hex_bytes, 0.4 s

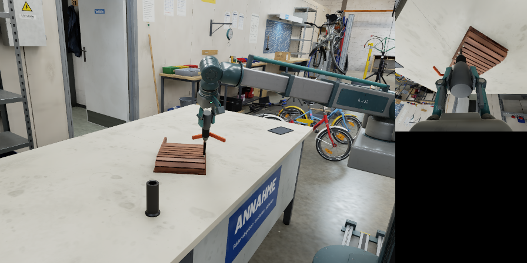R 48 310 1080, 0 91 41, -88 20 -43, 36. Base. Camera 540, 1 31 95, 100 -4 0

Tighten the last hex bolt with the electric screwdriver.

7E07F77BD800800800B8D800800800
